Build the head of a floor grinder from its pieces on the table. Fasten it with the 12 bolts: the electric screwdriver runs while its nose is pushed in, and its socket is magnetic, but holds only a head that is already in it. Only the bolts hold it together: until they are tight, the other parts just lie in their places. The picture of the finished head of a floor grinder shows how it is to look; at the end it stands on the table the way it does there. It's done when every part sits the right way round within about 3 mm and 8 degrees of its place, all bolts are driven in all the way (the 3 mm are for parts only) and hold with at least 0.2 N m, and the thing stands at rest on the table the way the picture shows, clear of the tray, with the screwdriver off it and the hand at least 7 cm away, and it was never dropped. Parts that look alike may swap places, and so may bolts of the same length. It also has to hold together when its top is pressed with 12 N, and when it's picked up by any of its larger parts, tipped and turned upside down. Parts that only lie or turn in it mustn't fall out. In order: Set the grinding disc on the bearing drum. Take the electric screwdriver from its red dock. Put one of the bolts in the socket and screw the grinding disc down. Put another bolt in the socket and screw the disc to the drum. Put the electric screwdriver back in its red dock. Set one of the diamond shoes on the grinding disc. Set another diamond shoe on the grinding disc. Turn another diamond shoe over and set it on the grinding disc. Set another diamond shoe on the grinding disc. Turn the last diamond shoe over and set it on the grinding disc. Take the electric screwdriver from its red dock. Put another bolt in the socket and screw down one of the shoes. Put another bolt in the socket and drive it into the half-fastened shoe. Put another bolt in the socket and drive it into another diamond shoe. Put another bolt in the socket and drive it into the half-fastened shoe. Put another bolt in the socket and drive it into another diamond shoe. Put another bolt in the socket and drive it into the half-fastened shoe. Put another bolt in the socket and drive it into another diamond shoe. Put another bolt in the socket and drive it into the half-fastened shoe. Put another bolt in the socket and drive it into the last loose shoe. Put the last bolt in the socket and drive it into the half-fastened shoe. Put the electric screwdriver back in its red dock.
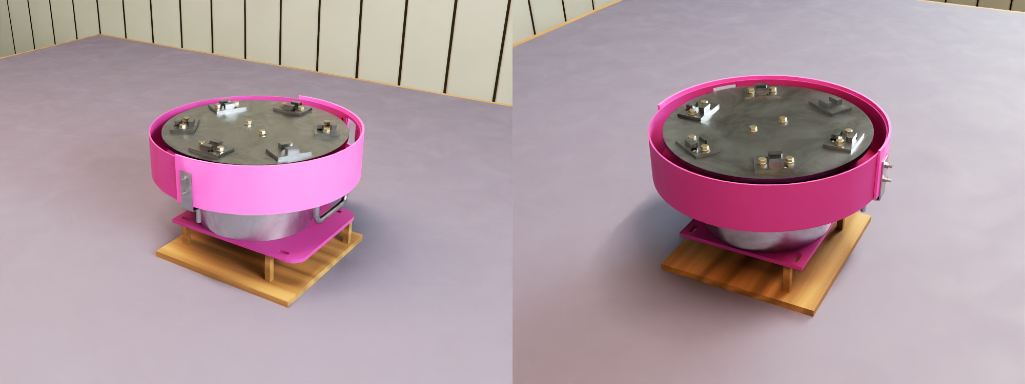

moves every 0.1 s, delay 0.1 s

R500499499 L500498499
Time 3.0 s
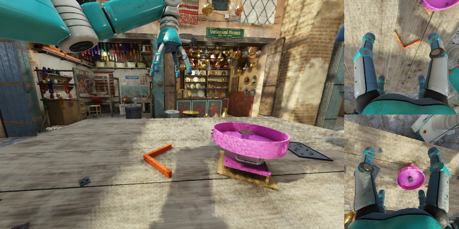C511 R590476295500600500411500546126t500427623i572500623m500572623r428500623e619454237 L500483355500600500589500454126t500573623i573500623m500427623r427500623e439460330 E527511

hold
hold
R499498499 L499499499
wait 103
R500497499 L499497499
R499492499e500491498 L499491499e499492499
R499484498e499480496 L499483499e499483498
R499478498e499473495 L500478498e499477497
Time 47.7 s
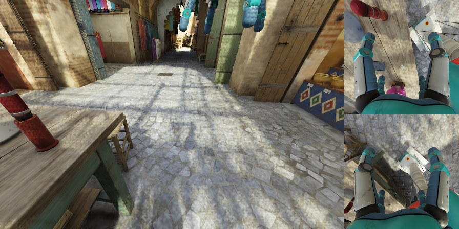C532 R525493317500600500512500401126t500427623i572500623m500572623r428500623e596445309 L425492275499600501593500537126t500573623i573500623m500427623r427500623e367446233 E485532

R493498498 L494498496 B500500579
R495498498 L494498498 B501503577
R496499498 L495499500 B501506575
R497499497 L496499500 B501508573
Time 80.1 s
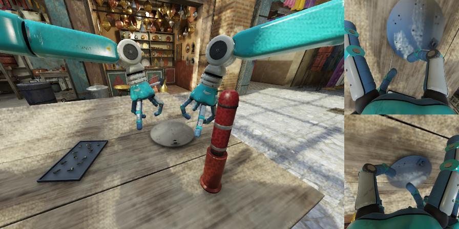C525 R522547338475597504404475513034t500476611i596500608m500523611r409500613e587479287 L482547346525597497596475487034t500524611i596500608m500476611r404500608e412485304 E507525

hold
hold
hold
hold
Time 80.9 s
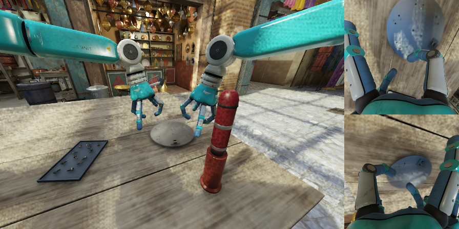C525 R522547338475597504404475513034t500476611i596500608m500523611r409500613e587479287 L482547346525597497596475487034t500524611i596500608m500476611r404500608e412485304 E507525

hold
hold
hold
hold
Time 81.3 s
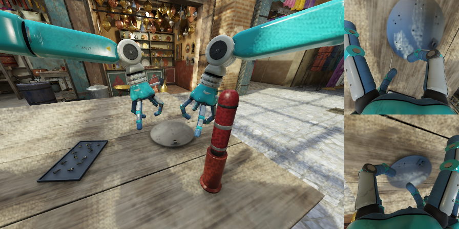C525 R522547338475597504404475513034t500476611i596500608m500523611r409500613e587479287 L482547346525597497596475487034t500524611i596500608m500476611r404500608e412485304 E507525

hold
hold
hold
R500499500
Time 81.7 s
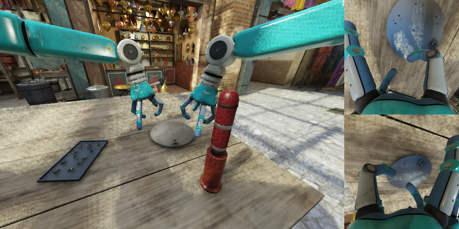C525 R522547338475597504404475513034t500476611i596500608m500523611r409500613e587479287 L482547346525597497596475487034t500524611i596500608m500476611r404500608e412485304 E507525

R500502500 L501502500
R499507500 L502506501
R498515502 L503513502
R496521504 L505520502
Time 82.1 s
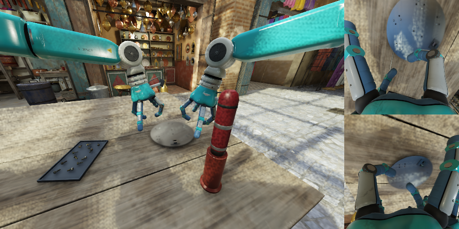C525 R521549338475597504404475514034t500476611i596500608m500523611r409500613e586481287 L482549347525597497596475487034t500524611i596500608m500476611r404500608e413486304 E507525

R496523504 L506522502
R497522504 L506520503500500499500
R497517503 L504516502
R497512501 L502512500
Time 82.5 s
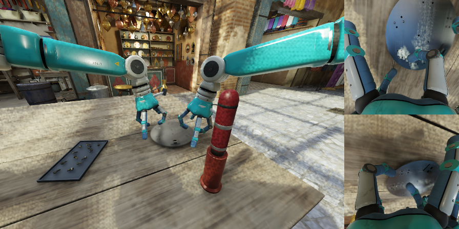C525 R520559340475597504404475513034t500476611i596500608m500523611r409500613e581487287 L485558348526597497596474487034t500524611i596500608m500476611r404500608e417491304 E507525

R499506500 L501507499
R499503499 L501504499
hold
R500499499500499500500
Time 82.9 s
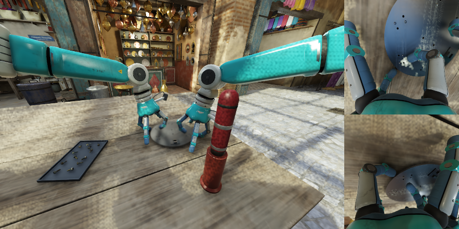C525 R519563341475597504404475513034t500476611i596500608m500523611r409500613e579490287 L486562349526597497596474487034t500524611i596500608m500476611r404500608e419494304 E507525

hold
R500499499
hold
hold
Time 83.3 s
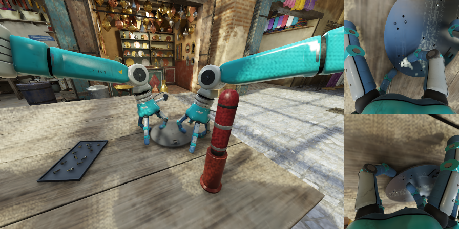C525 R519563341475597503404475513034t500476611i596500608m500523611r409500613e579490287 L486563349526597497596474487034t500524611i596500608m500476611r404500608e419494304 E507525

hold
hold
R499499499t500501500 L501499499
R497499500 L503499498
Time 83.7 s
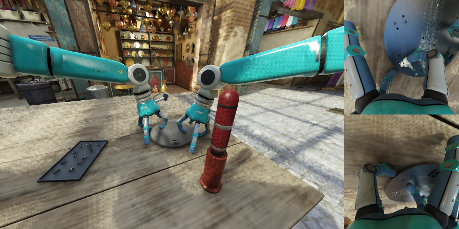C525 R519563340475597503404475513034t500476611i596500608m500523611r409500613e579490287 L486563349526597497596474487034t500524611i596500608m500476611r404500608e419494304 E507525

R495499500 L505499498
R495500500 L505498498
R495500500 L504498498
R495501500 L504499498
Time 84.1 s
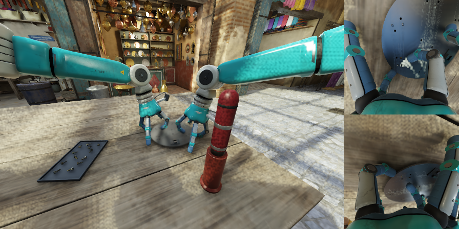C525 R518563341475597503404475513034t500476611i596500608m500523611r409500613e578490287 L487563348526597497596474487036t500524611i596500608m500475611r404500608e420494304 E507525

R495501499t500502500 L504499499
Lm500504500
R496501499 Lm500505499
Rt500504500 Lm500506499
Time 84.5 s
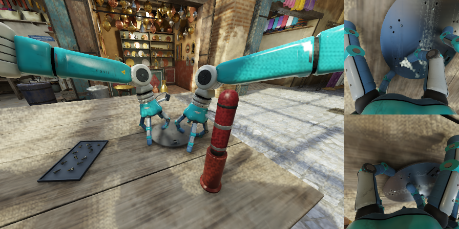C525 R518563341476597503404476513036t500474611i596500608m500523611r409500613e577490287 L488563348525597497596474487038t500524611i596500608m500473612r404500608e421494304 E507525

Lm500507499
hold
R496500499t500505500 Lm500508499
R496499500 L503498498m500508498
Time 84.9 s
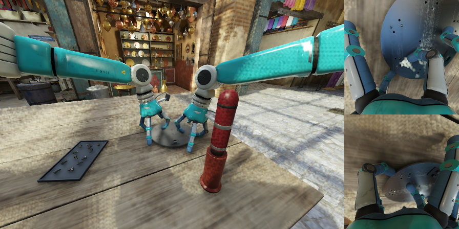C525 R518563341476597503404476513035t500474611i596500608m500523611r409500613e577490287 L488563348525597497596475487037t500524611i596500608m500473612r404500608e421494304 E507525

R496498500 L503496498m500508498
R496497500t500506500 L503495498
R496495500 L503494498m500509497
R496494499 L503493499
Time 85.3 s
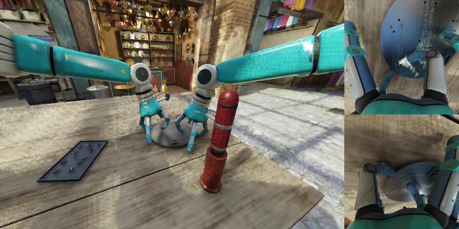C525 R518563341476597503404476513036t500474613i596500608m500523611r409500613e577490287 L488562348525597497596475487037t500524611i596500608m500473613r404500608e420493304 E507525

R497493499t500505498 L503492499
R497491499 L502490499m500508496
R497489500t500505496 L502488499m500509495
R497485500t500506496 L502486499
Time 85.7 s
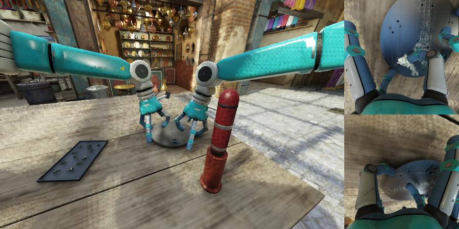C525 R517561341475597503404475513035t500475614i596500608m500523611r409500613e577489287 L488560348525597497596474487036t500524611i596500608m500474613r404500608e420492304 E507525

R498486499t500506495 L502487499m500509494
R498491499 Lm500510494
Rt500506495 Lm500510494
Rt500506495 Lm500510494
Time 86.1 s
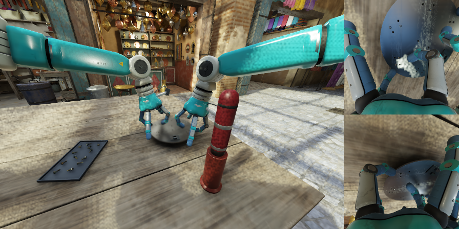C525 R517558341475597503404475513034t500475613i596500608m500523611r409500613e578487288 L488557348526597497596474487036t500524611i596500608m500475613r404500608e419491304 E507525

Rt500506495 L502496499m500510493
Rt500506495
Rt500506495 Lm500510493
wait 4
Rt500507496
hold
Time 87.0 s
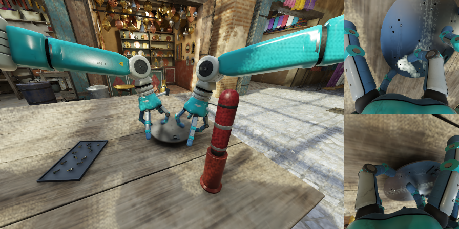C525 R517558341475597503404475513034t500476611i596500608m500523611r409500613e578487288 L487557348525597497596474487035t500524611i596500608m500476611r404500608e419491304 E507525

hold
hold
hold
Lm500510493
hold
hold
hold
Lm500510494
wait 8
Lm500511495
Rt500507497
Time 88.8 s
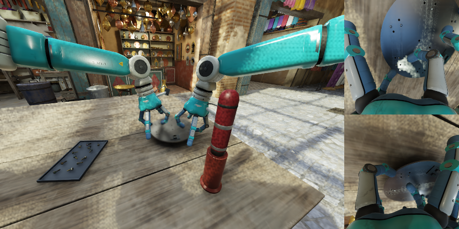C525 R517558341475597503404475513034t500476611i596500608m500523611r409500613e578487288 L487557348525597497596474487034t500524611i596500608m500476611r404500608e419491304 E507525

hold
hold
Rt500507496
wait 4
Lm500510494
Rt500507495
hold
hold
Lm500510493
R497494499 L503494499
R497491499e500493501 L503490498
R497485499 L504484498
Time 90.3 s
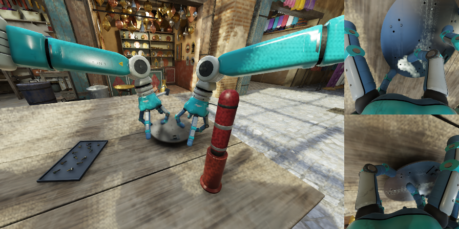C525 R518557341475597503404475513033t500477611i596500608m500523611r409500613e579487288 L487557348525597497596474487034t500524611i596500608m500476611r404500608e419490304 E507525

R496477498 L504476498
R496469498t500506496 L504468498
R496461498 L504461497
R496455498r498500498 L504456497
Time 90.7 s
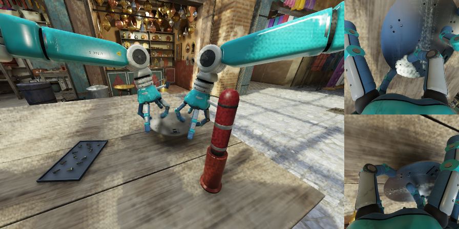C525 R518550341475597503404475513033t500477611i596500608m500523611r409500613e580482288 L487549348525597497596475487034t500524611i596500608m500476611r404500608e418486305 E507525

R494452498e503473501 L503453498
R494453496 L503453497500501500500
R497456493500501501500r496500497 L505456494m500512494
R500458488 L508459489500502499500
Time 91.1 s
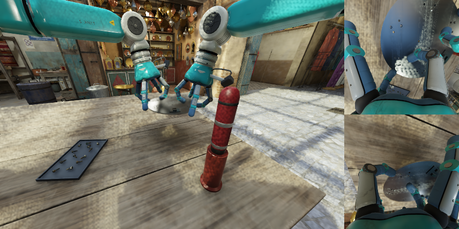C525 R517531340476597503404475513034t500476611i596500608m500523611r410500614e583471289 L487530347525597497596475487035t500524611i596500608m500475611r404500608e416476306 E507525

R501463479501502501500r496500497 L508464482500503499500
R501466471501503500500r497500497 L508468475500504499500m500512493
R503471464500504500500t500507495r497500497e522477491 L510471468500505499500
R504474461500504501500r497500497 L512473464500505499500m500512493
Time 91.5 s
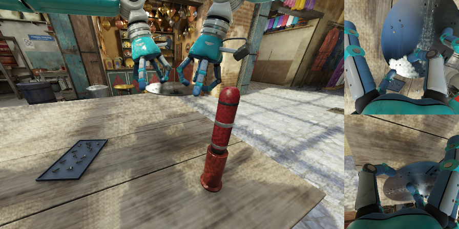C525 R518516332475597505405475517034t500476611i596500608m500523611r406500611e590462286 L489516341525597496595475484035t500524611i596500608m500475611r404500608e414469306 E507525

R505476459500505501500r498500498 L513473463500505500500m500513493
R505476459500505501500t500508495 L513474462500506500500
R506476460500505500500 L512476463500506499500
R506478463500504500500r498500498 L510479465500505499500
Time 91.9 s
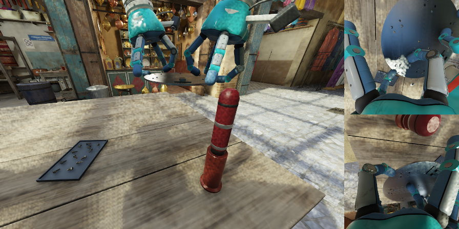C525 R522508315475597507406474524035t500475611i596500608m500523611r408500612e601455281 L493506326524597494594475476035t500524611i596500608m500475611r404500608e413464305 E507525

R505481469500503501500r496500496e513484489 L510482470500504499500
R504485477500503501500t500508496 L510485477500503499500
R502488484 L508489484
R499491490500501500500 L506492489500502500500
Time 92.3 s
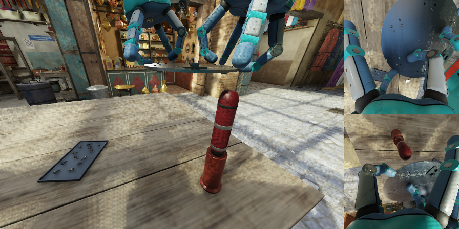C525 R525502302476597508408474529034t500476611i596500608m500523611r408500612e607449276 L497500314524597493592475471034t500524611i596500608m500476611r404500608e414461305 E507525

hold
Rt500509495
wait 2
R497496499
L503497497500500499500
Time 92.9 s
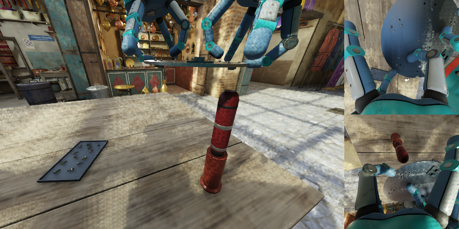C525 R525500300476597508408475530034t500476611i596500608m500523611r408500612e608448276 L497499312524597493592475469034t500524611i596500608m500476611r404500608e414460305 E507525

hold
B494500501
B480500501
B466500501
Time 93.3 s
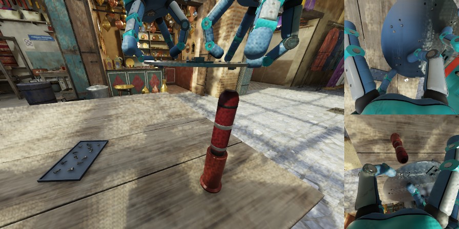C525 R525500299476597508408475530034t500476611i596500608m500523611r408500612e608448275 L497499312524597492592475470034t500524611i596500608m500476611r404500608e414460304 E507525

Rt500510495 B459500499
B459500499
L504497501 B466500499
L504498501 B481500499
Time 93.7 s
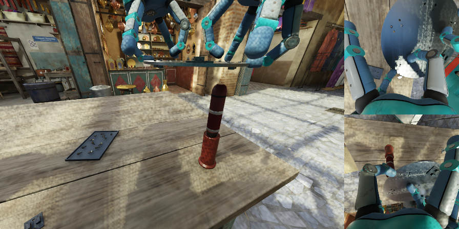C525 R525500299476597508408475530034t500476611i596500608m500523611r408500612e608448276 L497499312524597493592475470034t500524611i596500608m500476611r404500608e414460306 E507525

R498497502 B494500497
R500497503500501501500 L507498501499501499500m500513492 B498500490
R504496500500502501500 L511497499500503499500 B499500480
R507495494501503501500t500509494 L515495494501504499500 B500500472
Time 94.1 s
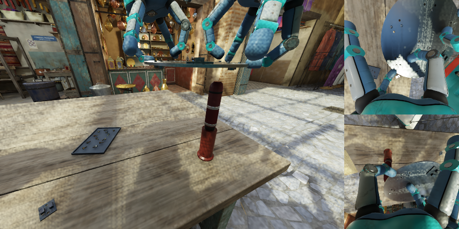C525 R526501299476597508408475531033t500477612i596500608m500523611r408500612e608448275 L498500312524597492592475470035t500524611i596500608m500475611r404500608e415460304 E507525

R509496495501503501500 L517496495500504500500 B501499465
R510497498500503500500 L518497498500504500500 B501497456
R511497497500503500500t500508494 L519497498500504499500 B501497448
R511496495501503501500 L519496496500503499500 B501495443
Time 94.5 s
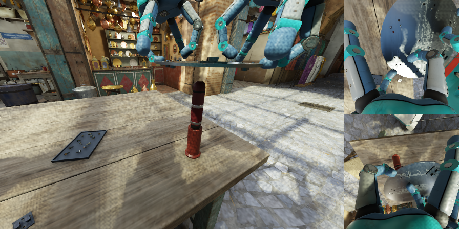C525 R531501298477597509410475535033t500477611i596500608m500523611r408500612e613448272 L503499312523597491590475464035t500524611i596500608m500475611r404500608e421460306 E507525

R510495496501503501500 L518496495500503499500 B500492439
R510496497500503501500t500508495 L517497496500503499500 B500490434
R509496496500503500500 L516497496500503499500 B501487427
R510496497501502500500 L516496495 B501485427
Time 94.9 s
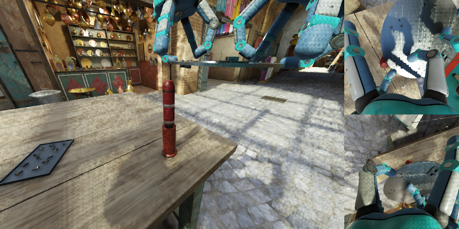C525 R536500296477597510412475540033t500476611i596500608m500523611r408500612e618448269 L510499311523597490588474461035t500524611i596500608m500475611r404500608e427460307 E507525

R508496498 L514496496500502500500m500514492 B501482429
R504496498 L510496496 B500479429
R503496499 L509496496500500499500m500514491 B500476429
R504496500 L509497496 B500473426
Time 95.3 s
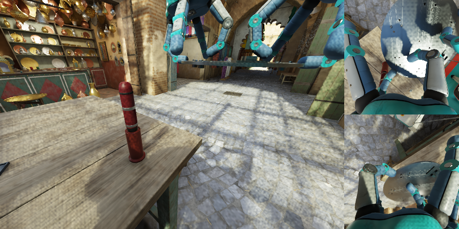C525 R541500295477597511412475541033t500476611i596500608m500523611r408500612e621448266 L514499311522597489587475458035t500524611i596500608m500476611r404500608e432460307 E507525

R506496500t500508496 L511497495 B500470432
R502497501 B499466440
R497496502501498501500 L502496497500499499500 B499464443
Rr498500498 L501496497500498499500 B499461448
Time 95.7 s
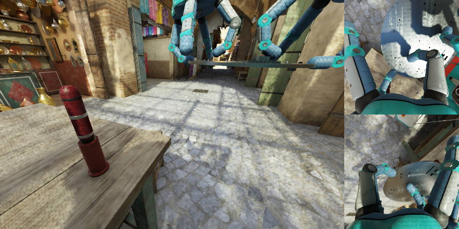C525 R543500294477597511412475541034t500476611i596500608m500523611r408500612e623448264 L517499310523597489588475459034t500524611i596500608m500476611r404500608e434460307 E507525

R497497504500497500500 L501497498500497499500 B499458458
R494497505500496500500r496500496 L498497498500497499500m500514492 B499455468
R491496505500496501500 L494496498500496499500 B498453478
R490496505501496501500t500509495 L494496498500496499500 B497451486
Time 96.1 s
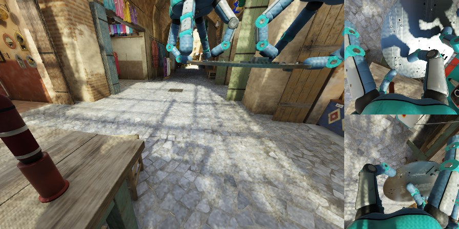C525 R543501296477597510411475537034t500476612i596500608m500523611r409500613e623449265 L516499310523597490589475463034t500524611i596500608m500476611r404500608e433460307 E507525

R490496504501496500500 L494496498500497499500 B496450485
R494495500 L499495495 B496449484
B496449486
R497496500501499501500 L503497496500499499500 B494448490
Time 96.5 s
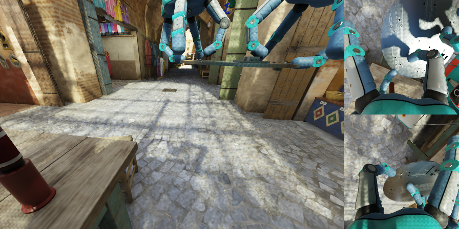C525 R540500297477597509409475533034t500476612i596500608m500523611r408500612e621449266 L513499310524597491591475467034t500524611i596500608m500476611r404500608e429460307 E507525

R495496501 L500497497 B489448491
R495496499r498500498 L501496496 B481450481
R501496495500501501500t500509494 L507495494501501500500 B474451477
R502496495 L509495494501502500500 B466452476
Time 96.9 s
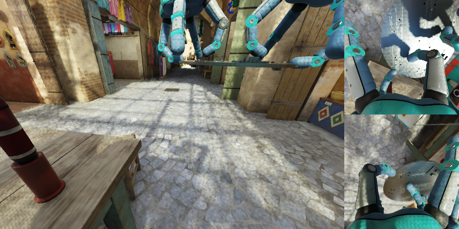C525 R540500297476597509409475532034t500476612i596500608m500523611r408500612e621449266 L512499310524597491591474468034t500524611i596500608m500476611r404500608e429460306 E507525

R500496498501501500500r498500498e500495498 L507496497500502499500 B459452476
B452453476
R496496499 L502496496 B446454476
R496496499 B440456475
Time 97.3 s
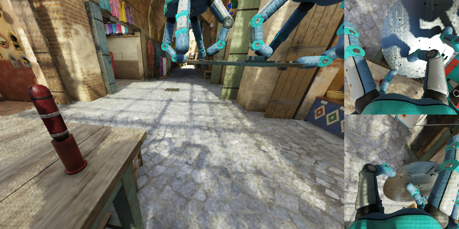C525 R541500296477597509409475534034t500476611i596500608m500523611r410500614e622448265 L514499310524597491591475466034t500524611i596500608m500476611r404500608e431459306 E507525

R495496499 L502496496 B436457475
L501496497 B433458475
R495496501 L501497498 B430460474
R495496500 L501497497m500513493 B428461474
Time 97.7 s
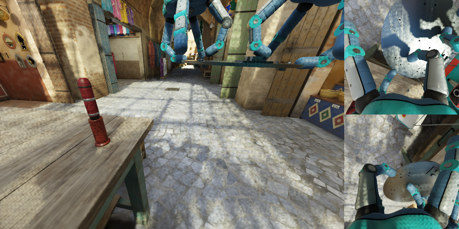C525 R541500296477597509409475534034t500476611i596500608m500523611r410500614e621448266 L513499310524597491591475466034t500524611i596500608m500477611r404500608e430460307 E507525

R494496499t500509495 L500496497 B429462474
R494496501 L500496498 B431464474
R494497502 L500497499 B433465474
R494496500 L501496498500501499500 B437466473
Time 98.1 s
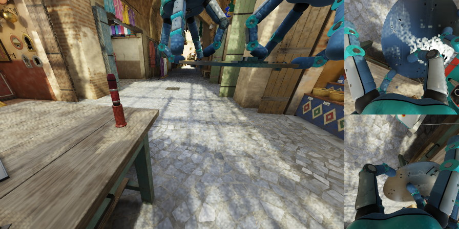C525 R540500296477597509409475534034t500476611i596500608m500523611r410500614e620448267 L512499310524597491591475466034t500524611i596500608m500476611r404500608e429460307 E507525

R494496501 L501496498 B441467473
R494496502500501501500 L500496498 B446468473
R494496501 L500496498 B452469473
R494496501 L501496498 B459470473
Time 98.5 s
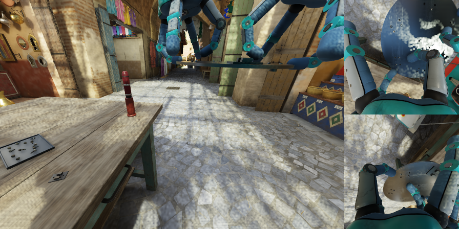C525 R538501297477597509410475535034t500476612i596500608m500523611r410500614e619448266 L511499310524597491590475466034t500524611i596500608m500476611r404500608e427460305 E507525

R495496502 L501497499 B467470473
R495496502 L501497499 B475471473
R495496502 L501497499 B483471473
R495496502
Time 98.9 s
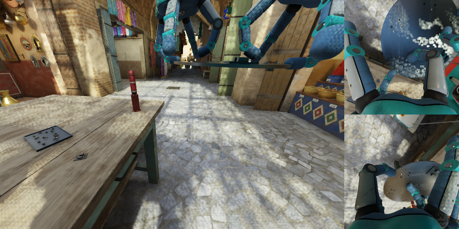C525 R538501297477597509410475535034t500476612i596500608m500523611r410500614e618448268 L510499311524597491590475466034t500524611i596500608m500476611r404500608e427460307 E507525

R495496502501499501500 L501496499 B498471478
R492497504501498501500 L497497499500498500500 B500470501
R480496507501495500500t500510494 L484496499500495499500m500513492 B500469513
R478495505501494500500 L482496497500495499500
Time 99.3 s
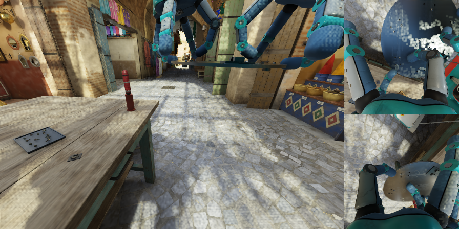C525 R536501297476597509409475534034t500476612i596500608m500523611r410500614e617448269 L508499311523597491591475467034t500524611i596500608m500476611r404500608e424460306 E507525

hold
R499496500500500501500 L505496497 B500471503
L505496498500501499500 B500471505
R495496501 L501497498 B500471507
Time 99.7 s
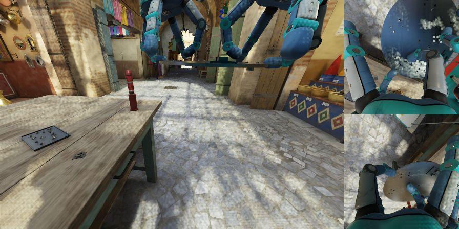C525 R532500299476597508408475529034t500476612i596500608m500523611r410500614e613449272 L504499311524597492592475471035t500524611i596500608m500476611r404500608e420460306 E507525

R495496500501499501500 B500471507
R496496499t500509494 L502496496 B499471507
L502496497m500514491 B499471508
R495496500 B499472505
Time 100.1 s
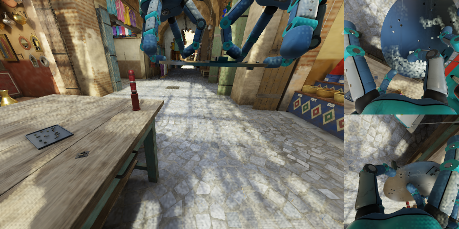C525 R532500299476597507408475529034t500476612i596500608m500523611r410500614e613449272 L504499311524597492592475471035t500524611i596500608m500476611r404500608e420460306 E507525

B500472507
R496497500 L502497497 B500473509
R494496501t500509495 L500497497500499499500 B499473513
R492496501501499500500 L498497497 B498473514
